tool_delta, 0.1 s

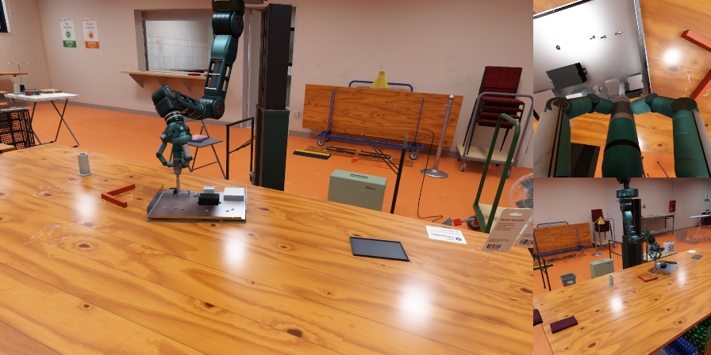R -294 370 1107, -2 100 -1, -75 -1 66, 24, tips 0 -21 136, 18 11 136, -16 9 136. Base. Camera 494, 2 34 94, 100 -5 0

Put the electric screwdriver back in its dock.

R500501498500500500485t500516489i485483486m513486487 B500500500
